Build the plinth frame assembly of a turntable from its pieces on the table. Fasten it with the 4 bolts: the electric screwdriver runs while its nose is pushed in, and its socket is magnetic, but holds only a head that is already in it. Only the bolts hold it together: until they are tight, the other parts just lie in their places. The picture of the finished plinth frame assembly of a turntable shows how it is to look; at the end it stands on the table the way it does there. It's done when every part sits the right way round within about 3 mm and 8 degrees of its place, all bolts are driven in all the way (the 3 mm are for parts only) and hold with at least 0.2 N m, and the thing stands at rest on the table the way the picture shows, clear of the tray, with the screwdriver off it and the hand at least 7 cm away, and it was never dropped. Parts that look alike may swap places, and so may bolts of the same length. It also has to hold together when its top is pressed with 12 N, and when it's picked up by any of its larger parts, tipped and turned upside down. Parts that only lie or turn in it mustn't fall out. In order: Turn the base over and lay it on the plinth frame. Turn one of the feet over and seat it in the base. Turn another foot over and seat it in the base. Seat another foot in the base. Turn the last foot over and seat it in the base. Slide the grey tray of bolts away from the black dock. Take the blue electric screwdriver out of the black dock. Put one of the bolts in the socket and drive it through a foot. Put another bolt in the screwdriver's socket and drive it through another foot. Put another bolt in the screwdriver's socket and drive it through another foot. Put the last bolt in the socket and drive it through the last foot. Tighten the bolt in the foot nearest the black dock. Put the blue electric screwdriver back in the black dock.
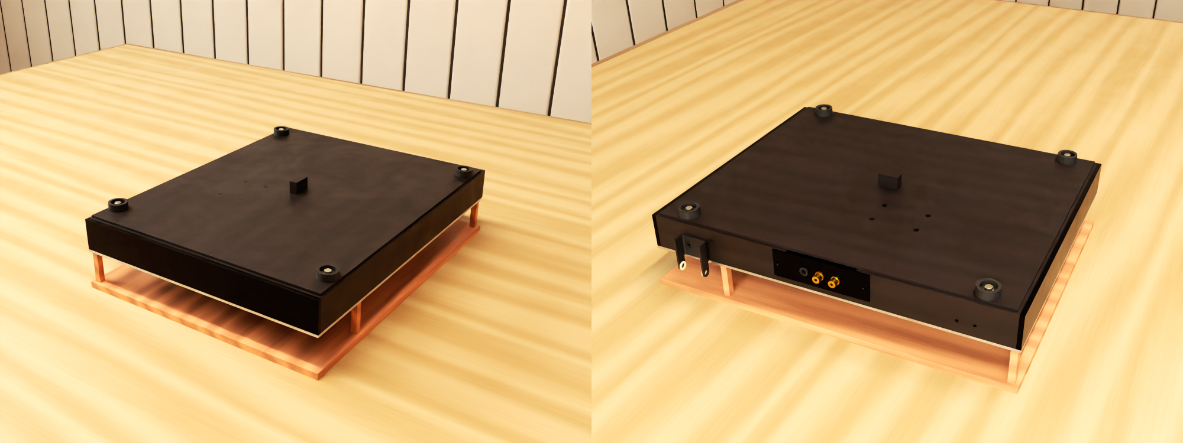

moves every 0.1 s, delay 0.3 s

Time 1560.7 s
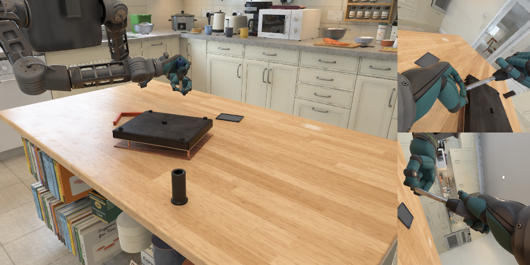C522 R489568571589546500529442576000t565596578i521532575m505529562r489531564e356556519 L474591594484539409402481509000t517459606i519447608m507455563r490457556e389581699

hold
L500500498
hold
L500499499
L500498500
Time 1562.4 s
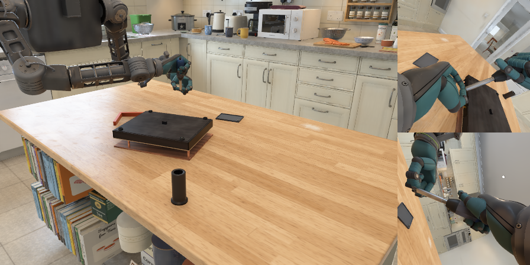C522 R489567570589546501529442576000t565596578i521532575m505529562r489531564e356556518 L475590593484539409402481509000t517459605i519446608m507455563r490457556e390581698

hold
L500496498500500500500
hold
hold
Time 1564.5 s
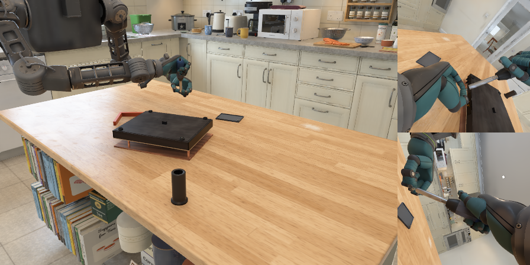C522 R489568571589546500530442576000t565596578i521532575m505529562r489531564e356556519 L474594596484539409402481509000t518459606i519447608m507456566r490459559e389580700

hold
hold
Lt500498499
Li500501499m499500501
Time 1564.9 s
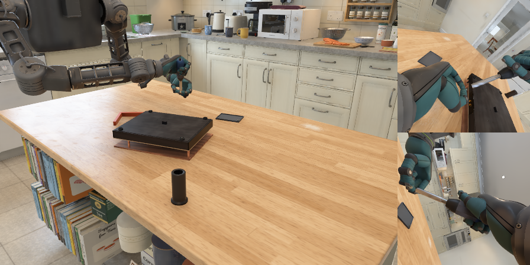C522 R489568571589546500530442576000t565596578i521532575m505529562r489531564e356556519 L474594597484539409402481509000t518459606i519447608m507456567r490458560e389579701

hold
hold
Li500502499
hold
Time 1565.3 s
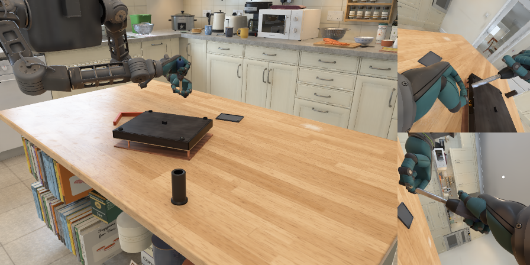C522 R489568571589546500530442576000t565596578i521532575m505529562r489531564e356556519 L474595597484539409402481509000t518460606i519447608m506456568r490458560e389579701

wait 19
Lt499498499
hold
hold
hold
hold
Li501503498
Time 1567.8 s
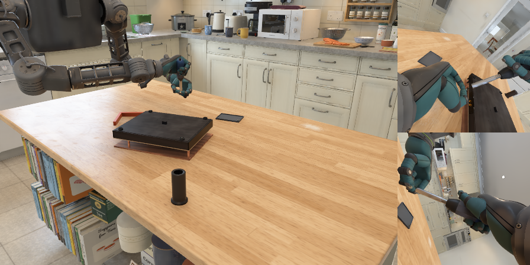C522 R489568571589546500530442576000t565596578i521532575m505529562r489531564e356556519 L474595596484539409402481509000t518459606i519447608m506456568r490458560e389579701

hold
hold
hold
hold
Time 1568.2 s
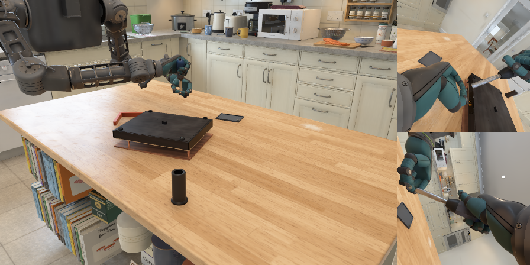C522 R489568571589546500530442576000t565596578i521532575m505529562r489531564e356556519 L474595596484539409402481509000t517459606i519447608m506456568r490458560e389579701

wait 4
Lt501498499
hold
hold
hold
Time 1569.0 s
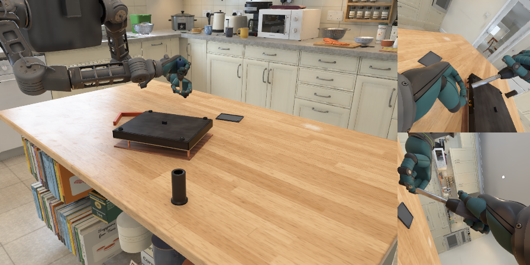C522 R489568571589546500530442576000t565596578i521532575m505529562r489531564e356556519 L474595596484539409402481509000t517459606i519447608m506456568r490458560e389579701

hold
hold
hold
hold
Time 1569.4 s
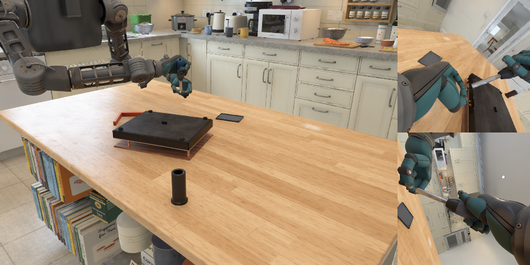C522 R489568571589546500530442576000t565596578i521532575m505529562r489531564e356556519 L474595596484539409402481509000t518459606i519447608m506456568r490458560e389579701

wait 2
L500500499499500500500t500497499i500504498
L500499499498499500500t501494497i501506496m500500499r500500499
L501498498497499501500i501507496m500500497r500499498
L501497497495499501500t501493496r500499497
L502496496493499501500m500500497
L501496496494499501500m500499498r500499498
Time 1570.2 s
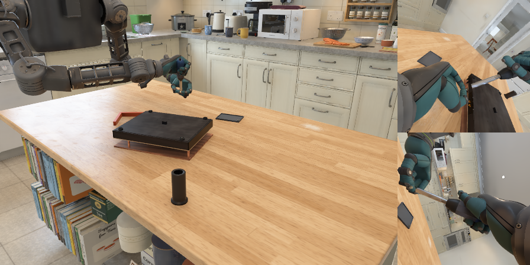C522 R489568571589546500530442576000t565596578i521532575m505529562r489531564e356556519 L474594596484538409402481509000t518459606i519447608m506456568r490458560e389579701

L501496497496500500500
L500497498498500500500m500499499
hold
L501499499
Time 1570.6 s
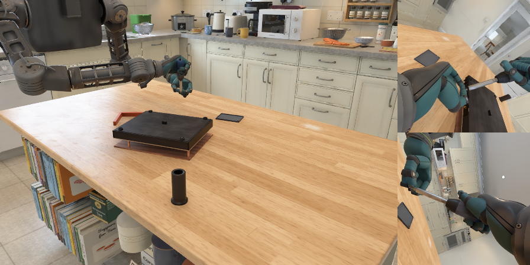C522 R489568571589546500530442576000t565596578i521532575m505529562r489531564e356556519 L475592595485530406402480509000t518459606i519447608m506455564r490457557e389580701

hold
L501500499
L499500499
hold
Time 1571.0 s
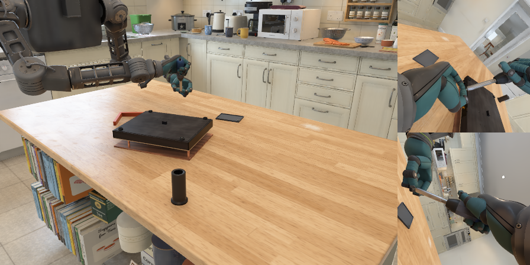C522 R489568571589546500530442576000t565596578i521532575m505529562r489531564e356556519 L475592594485529405402480509000t518459606i519447608m506454563r490457556e389580701

L498499500
hold
L500498501
L502499501
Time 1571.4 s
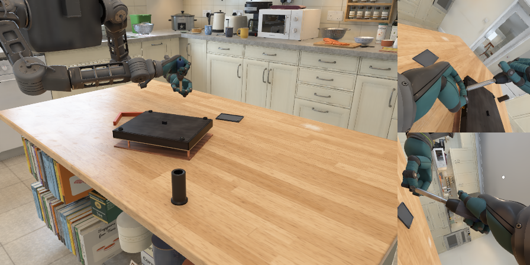C522 R489568571589546500530442576000t565596578i521532575m505529562r489531564e356556519 L475592594485529405402480509000t518459606i519447608m506454563r490457556e389580701

L502500500
L502501499
L501500498
L500500498
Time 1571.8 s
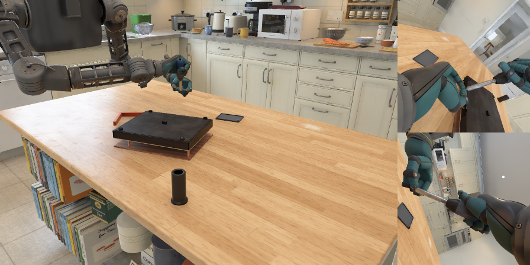C522 R489568571589546500530442576000t565596578i521532575m505529562r489531564e356556519 L475591594485529405402480510000t518459606i519447608m506454563r490457556e389580701

L499499499
L499498500
hold
hold
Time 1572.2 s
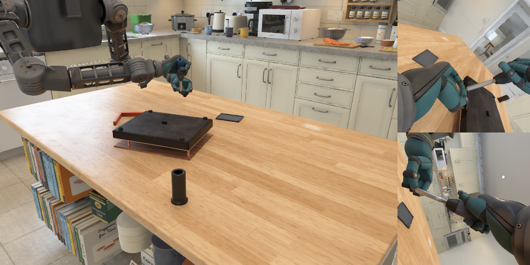C522 R489568571589546500530442576000t565596578i521532575m505529562r489531564e356556519 L475592594485529405402480509000t518459606i519447608m506454563r490457556e389580700

L501499499
L501498498
hold
L500497498
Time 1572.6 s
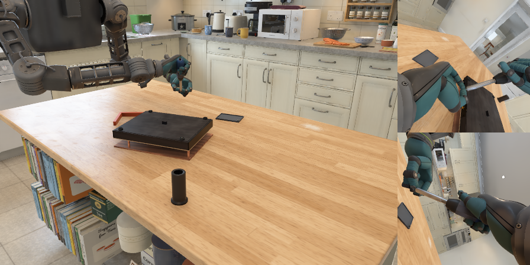C522 R489568571589546500530442576000t565596578i521532575m505529562r489531564e356556519 L475591594485529405402480509000t517459606i519447608m506454563r490457556e389580700

L500497497
L500496497
L501495496
L500494496
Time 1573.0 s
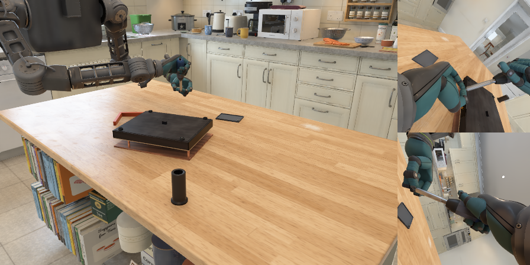C522 R489567571589546500530442576000t565596578i521532575m505529562r489531564e356556519 L475591594485529405402480509000t517459606i519447608m506454563r490457556e389580700

L500494496
L500495496
Lt501494497
hold
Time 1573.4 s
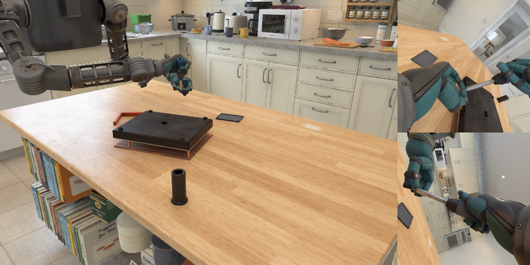C522 R489567571589546501530442576000t565596578i521532575m505529562r489531564e356556518 L475590593485529405403480509000t517459606i519447608m506454563r490457556e389581699

hold
hold
hold
Li502507495
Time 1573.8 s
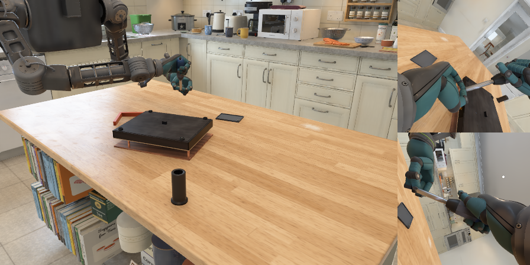C522 R489567570589546501530442576000t565596578i521532575m505529562r489531564e356556518 L475590593485529405403480509000t517459606i519447608m506454563r490457556e389581699

hold
hold
hold
L500498498t501494497i499506497
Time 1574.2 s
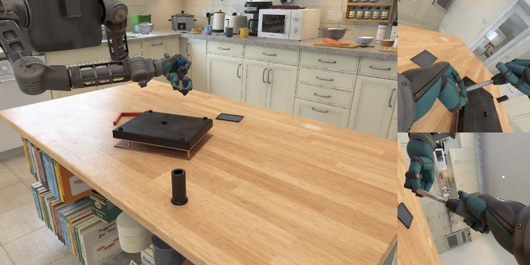C522 R489567570589546501530442576000t565596578i521532575m505529562r489531564e356556518 L475590593485529405403480509000t517459606i519447608m506454563r490457556e389581699

Lt501495498i499504498
L500500499t501496498
L500501501i501504498m500501501
L500503502t501497498r500501501
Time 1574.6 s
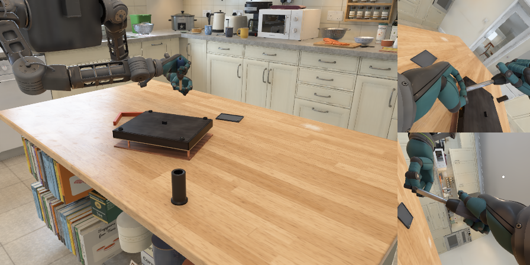C522 R489567570589546501530442576000t565596578i521532575m505529562r489531564e356556518 L475590593485529405403480509000t517460606i519447607m506454563r490457556e389581699

L501504503i500503498m500501502
L501505504r500501502
L500506505t501498499m500500502
L500507506m500500502r500501502
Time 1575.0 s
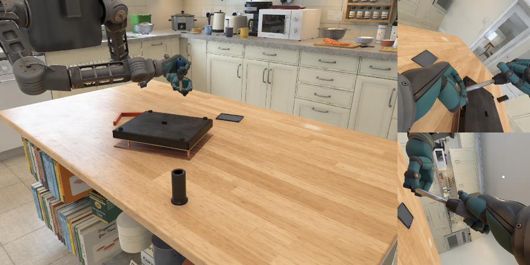C522 R489568571589546501529442576000t565596578i521532575m505529562r489531564e356556518 L475591593485529405402480509000t517460606i519447608m506455564r490457557e389580700

L500507506
L500506505m500500502
L500505503i500502499
L500503501i500501500r500500501
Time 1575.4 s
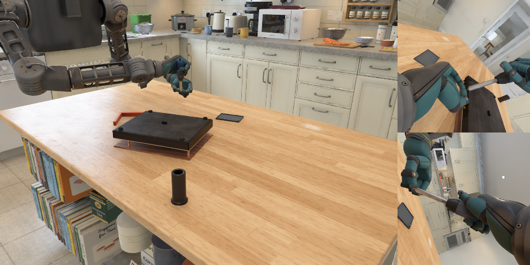C522 R489568571589546500530442576000t565596578i521532575m505529562r489531564e356556519 L475593595485529405402480510000t518460606i519447607m506456566r490458559e389579702

L500502500
R500499500 L500499500
hold
hold
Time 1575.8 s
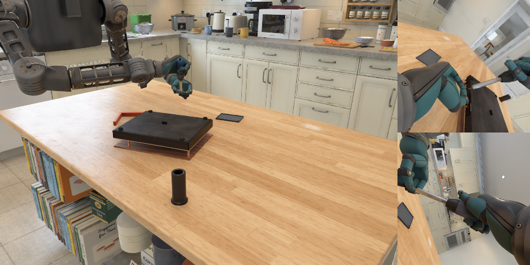C522 R489568571589546500530442576000t565596578i521532575m505529562r489531564e356556519 L475595596485529405402480509000t518459606i519448607m506456567r490459560e389578703

hold
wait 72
R502500499499500500500 L502500500501500500500
R504500497497500500500 L506501500503500499500
R508499494494500500500 L512502501505500498500m500500501
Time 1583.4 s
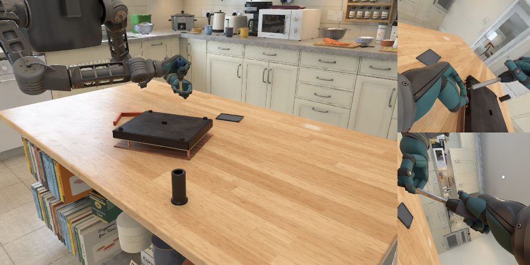C522 R489568571589546500530442576000t565596578i521532575m505529562r489531564e356556518 L475594597485529405402480509000t518459606i519448607m506456567r490459560e389578703

R514497489490500500500 L519504503509501498500t500501500i500499500m500500502r500501502
R518496487486500500500 L526506504513501497500t499505501i499494501m500499503r500501505
R522497486483499500500 L532508505516502496500t499507501i499493501m500499504r500501505
R524498485481499500500 L535510505517502496500t500508501i499492500m500500502
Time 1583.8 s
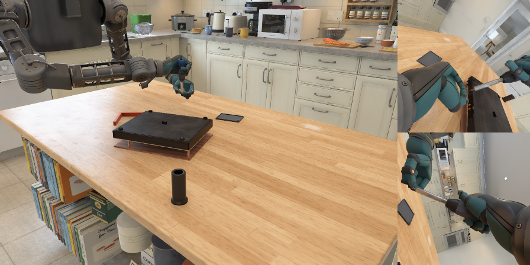C522 R491568570589545497529447580000t565596578i521532575m505529562r489531564e358554518 L478595597485534407402481509000t518459606i519448607m506456568r490459560e390579702

R525500486480499500500 L537511505518501496500t500505500m500500502
R526499486480500499500 L538511505519501495500t500505500i499495500m500500502
R525502486480500499500 L537511504519501495500
R524503487481500499500 L535511505518501495500t500505500i500496500m500501501
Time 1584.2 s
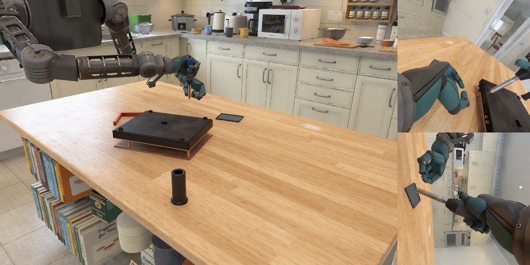C522 R500567564590542487528468590000t565596578i521532575m505529562r489531564e365546518 L491600599485554417402484507003t518467607i518440608m506456572r490460566e402580700

R521506490484499500500 L535512505518501495500i500497500m500501501
R517506491488500500500e514493515 L535513505519502496500t500504500i500496500
R511506494492500500500 L536511504519502496500
R506503496e506494505 L535510504518501495500i499498500
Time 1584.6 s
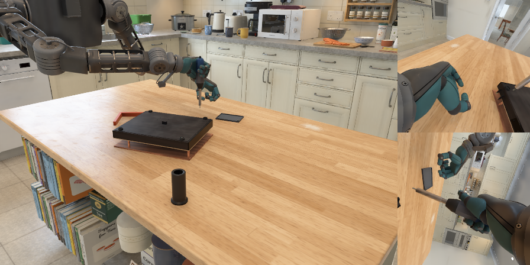C522 R510567558591535477527493596000t565596578i521532575m505529562r489531564e373541524 L506605602488574434401489505011t517472607i518435608m506456574r490460566e417579696

R502503499499500501500 L533510504518501495500
L533512505518501495500
R500500500 L534513504518501495500
L533513503517501496500
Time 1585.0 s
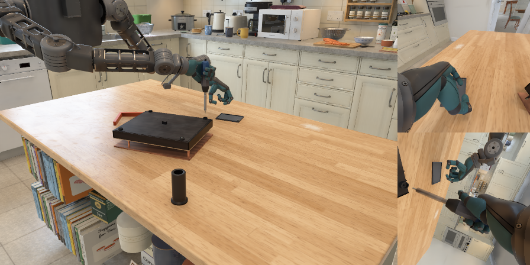C522 R514569556591532474527503596000t565596578i521532575m505529562r489531564e377539529 L518610604491588453400493506015t518474607i517432608m506457574r490460566e431576691

L528512503514501497500
L522511503510501497500
L513509502506501498500
L506507501
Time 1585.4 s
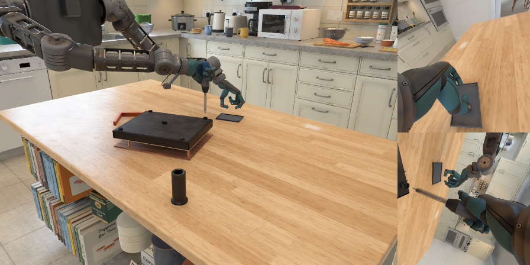C522 R514570556591532474527503596000t565596578i521532575m505529562r489531564e377538529 L534616607497598479400498506015t518475607i517431608m506457574r490460566e442572682

L502503500501500499500
L500501500
hold
hold
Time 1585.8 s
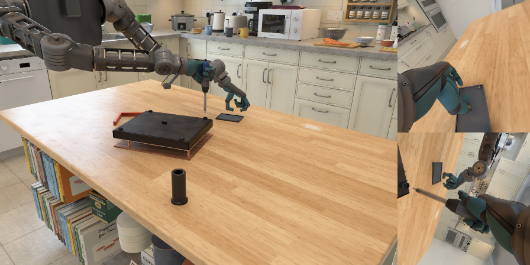C522 R514570556591532474527503596000t565596578i521532575m505529562r489531564e377538529 L539620608498599486400499507015t518475607i517431608m506457574r490460566e446571677

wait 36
R501500500
R501501500
R501503500e501499500
R500504499
R501505498
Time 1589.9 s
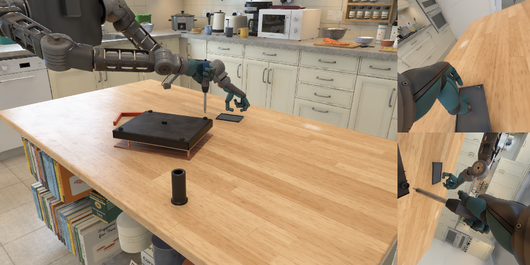C522 R514570556591532474527503596000t565596578i521532575m505529562r489531564e377539529 L539620608499599486400500507015t518475607i517431608m506457574r490460566e446571677

R501505498e501500503
R501506499
R500504500
R500504500
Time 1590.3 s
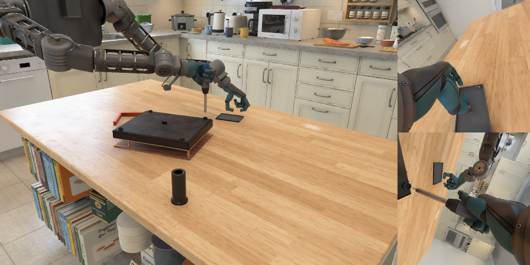C522 R514571556591532474527503596000t565596578i521532575m505529562r489531564e378539529 L539620608499599486400500507015t518475607i517431608m506457574r490460566e446571678

R500502500
R500502499
R500502500e501499500
R501503500
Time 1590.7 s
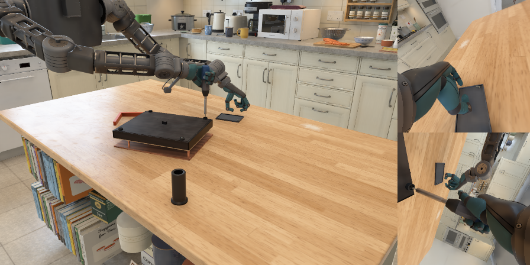C522 R514573555591532474527503596000t565596578i521532575m505529562r489531564e378540530 L539620608499599486400500507015t518475607i517431608m506457574r490460566e446571678

R501502501e502497501
R501502501
R500502500
R499503499
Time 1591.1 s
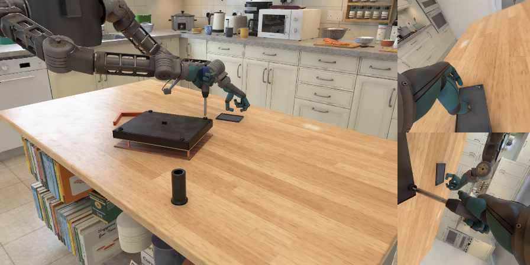C522 R514574555591532474527503596000t565596578i521532575m505529562r489531564e378541531 L539620608499599486400500507015t518475607i517431608m506457574r490460566e446571678

R500499500
R500499500
hold
hold
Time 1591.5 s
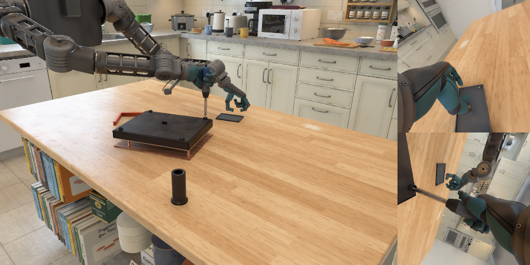C522 R514575556591533474527503596000t565596578i521532575m505529562r489531564e378540531 L539620608499599486400500507015t518475607i517431608m506457574r490460566e446571677

hold
hold
hold
hold
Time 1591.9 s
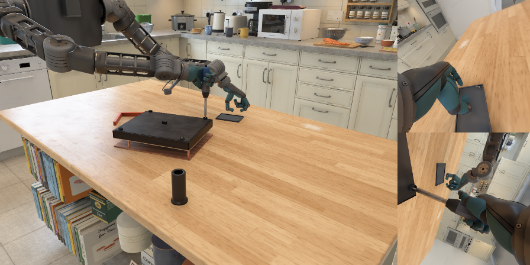C522 R514575555591533474527503596000t565596578i521532575m505529562r489531564e378540531 L539620608499599486400500507015t518475607i517431608m506457574r490460566e446571677

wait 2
R500499500
hold
R500498499
hold
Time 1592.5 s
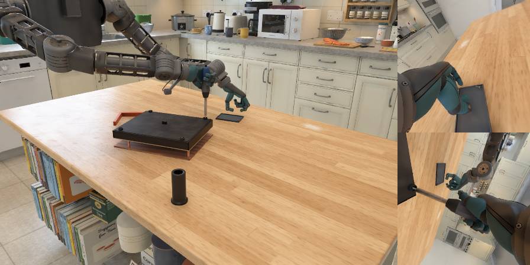C522 R514575555591532474527503596000t565596578i521532575m505529562r489531564e378540531 L539620608499599486400500507015t518475607i517431608m506457574r490460566e446571678

R500499500
R500501500
hold
R500501500
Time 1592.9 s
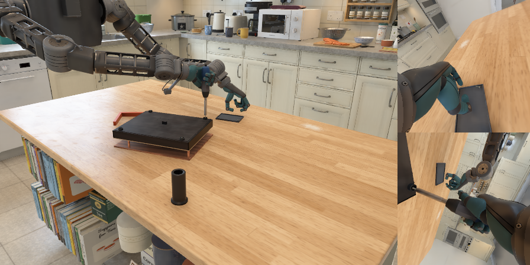C522 R514574555591532474527503596000t565596578i521532575m505529562r489531564e378540531 L539620608499599486400500507015t518475607i517431608m506457574r490460566e446571678

R500501500
R500502500
hold
R500500501
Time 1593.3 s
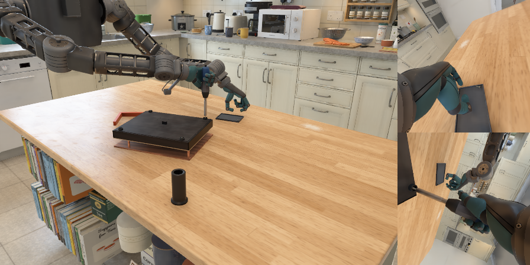C522 R514575555591532474527503596000t565596578i521532575m505529562r489531564e378540531 L539620608499599486400500507015t518475607i517431608m506457574r490460566e446571678

hold
hold
hold
hold
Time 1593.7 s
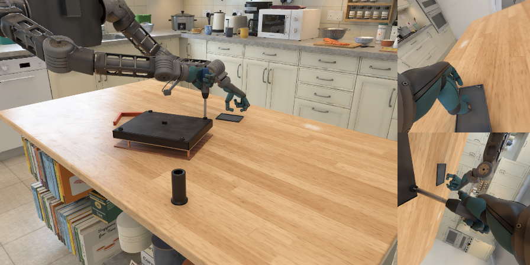C522 R514575556591532474527503596000t565596578i521532575m505529562r489531564e378541531 L539620608499599486400500507015t518475607i517431608m506457574r490460566e446571678

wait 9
R501500499
hold
R500501500
R500501500
R500502499
Re501498501
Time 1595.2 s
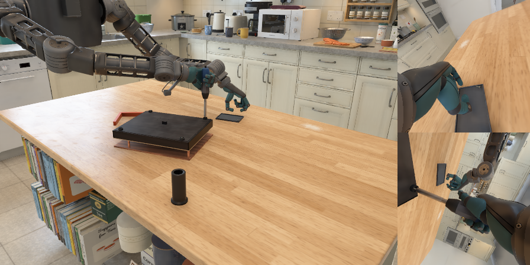C522 R514576555591532474527503596000t565596578i521532575m505529562r489531564e378541531 L539620608499599486400500507015t518475607i517431608m506457574r490460566e446571678

R501502500
R501502500
R500503500
R499499500
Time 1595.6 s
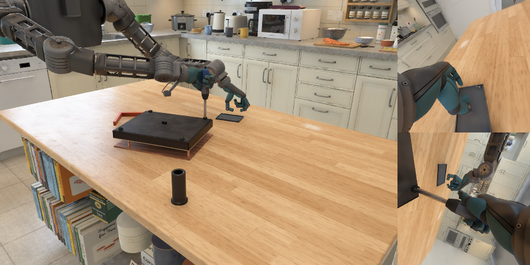C522 R514576555591532474527503596000t565596578i521532575m505529562r489531564e377541531 L539620608499599486400500507015t518475607i517431608m506457574r490460566e446571677

R499499500
hold
hold
L501499500
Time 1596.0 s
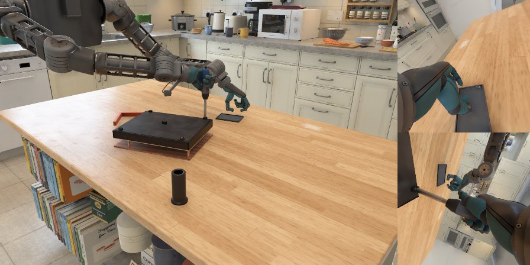C522 R514576555591533474527503596000t565596578i521532575m505529562r489531564e378540532 L539620608499599486400500507015t518475607i517431608m506457574r490460566e446570677

hold
hold
hold
hold
hold
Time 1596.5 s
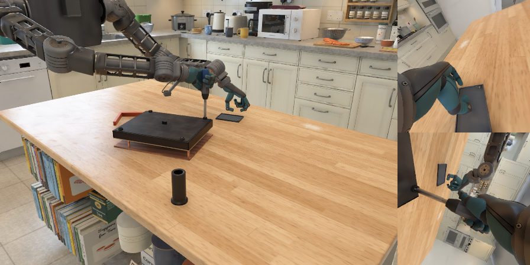C522 R514576555591532474527503596000t565596578i521532575m505529562r489531564e378541531 L539620608499599486400500507015t518475607i517431608m506457574r490460566e446570677

R501500499
hold
R501501500
Re502497500
R500501501
R499500501
R497500500
